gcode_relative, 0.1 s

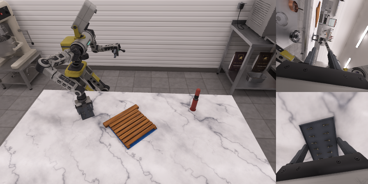R 181 -550 14, 0 1 -100, 85 52 0, 96. L 310 141 140, 0 -100 0, 0 0 100, 40. Base. Camera 665 -1430 987, -5 76 -65, 100 6 -1

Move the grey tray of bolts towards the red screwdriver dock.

T1 G91 G1 X0.3 Y-0.2 Z9.2 A0.0 B0.0 C0.0 S85.7
